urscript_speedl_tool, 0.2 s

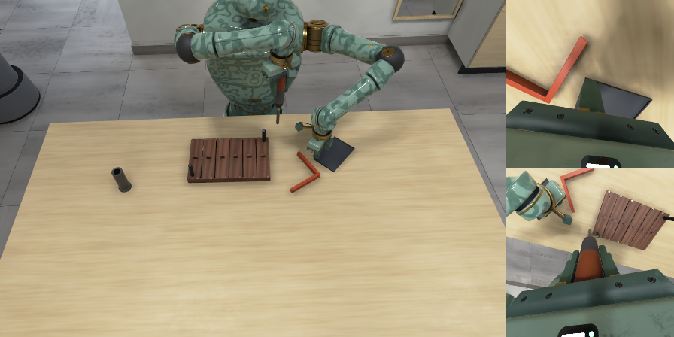R 77 865 925, 0 100 -1, -85 0 -52, 34. L 232 1166 884, 0 100 0, 57 0 82, 0. Base. Camera 1190, -1 82 58, 100 1 0

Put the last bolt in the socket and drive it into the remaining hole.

speedl(in_tool([0.000, 0.000, 0.000, 0.00, 0.00, 0.00]), a=5) # right
rq_move(255) # right
speedl(in_tool([-0.014, 0.008, 0.010, 0.00, 0.00, 0.00]), a=5) # left
rq_move(252) # left
set_base([0.000, 0.000, 0.00])
